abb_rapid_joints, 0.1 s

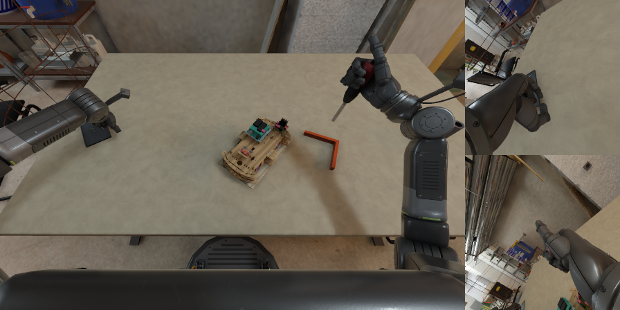R joints 14 34 13 107 100 -44 40, 510 -268 323, 25 96 9, 96 -26 8, 0, tips 67 94 79, 22 34 73, 5 29 63, -11 28 64, -30 56 80. L joints 64 60 -75 85 40 -67 79, 551 451 45, 0 0 -100, -74 -68 0, 5, tips 18 -33 106, 18 -61 107, 6 -43 74, -10 -40 66, -22 -39 59. Torso joints 274. Base. Head 0 55. Camera 90 0 589, 53 0 -85, 0 -100 0
T_ROB_R: MoveAbsJ [14.4,34.4,12.9,107.0,99.7,-44.1,39.8], vmax, fine, tool0;
T_ROB_R: g_MoveTo 0.0;
T_ROB_R: Set_thumb [67.1,93.8,79.2];
T_ROB_R: Set_index [21.7,34.5,73.3];
T_ROB_R: Set_middle [5.2,28.9,63.4];
T_ROB_R: Set_ring [-10.8,28.5,64.1];
T_ROB_R: Set_little [-30.5,56.0,80.3];
T_ROB_L: MoveAbsJ [63.9,59.9,-75.1,84.8,39.5,-66.8,78.6], vmax, fine, tool0;
T_ROB_L: g_MoveTo 4.8;
T_ROB_L: Set_thumb [17.9,-32.6,105.9];
T_ROB_L: Set_index [18.4,-61.3,107.3];
T_ROB_L: Set_middle [6.1,-43.4,74.0];
T_ROB_L: Set_ring [-9.7,-39.9,66.1];
T_ROB_L: Set_little [-21.7,-39.1,59.1];
Set_torso [273.9];
Set_base [0.0,0.0,0.0];
Set_head [0.1,54.9];

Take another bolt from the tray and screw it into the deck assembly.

T_ROB_R: MoveAbsJ [14.5,34.5,12.8,107.1,99.5,-44.1,39.9], vmax, fine, tool0;
T_ROB_R: Set_thumb [64.1,95.3,79.5];
T_ROB_R: Set_index [22.0,34.9,71.8];
T_ROB_R: Set_middle [5.2,30.6,61.2];
T_ROB_R: Set_ring [-10.9,30.3,60.8];
T_ROB_R: Set_little [-30.5,56.8,80.9];
T_ROB_L: MoveAbsJ [63.7,57.5,-73.1,74.5,39.8,-69.4,82.7], vmax, fine, tool0;
T_ROB_L: g_MoveTo 4.9;
T_ROB_L: Set_thumb [17.9,-32.9,105.9];
T_ROB_L: Set_index [17.6,-60.7,107.5];
T_ROB_L: Set_middle [6.5,-43.5,73.8];
T_ROB_L: Set_ring [-9.7,-40.7,65.3];
T_ROB_L: Set_little [-21.6,-39.6,59.0];
Set_base [0.0,-0.2,0.0];
